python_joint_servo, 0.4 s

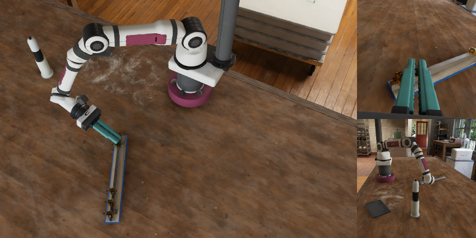R joints 46 74 76 7 116 -18, 340 -102 811, 8 96 -27, 100 -7 3, 5. Camera 763 382 1848, -48 -27 -84, -49 87 -1
arm.servo_j([0.809, 1.289, 1.324, 0.129, 2.031, -0.321])
arm.gripper.move(0.005)

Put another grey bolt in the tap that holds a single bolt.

arm.servo_j([0.813, 1.289, 1.321, 0.123, 2.036, -0.324])
arm.gripper.move(0.006)
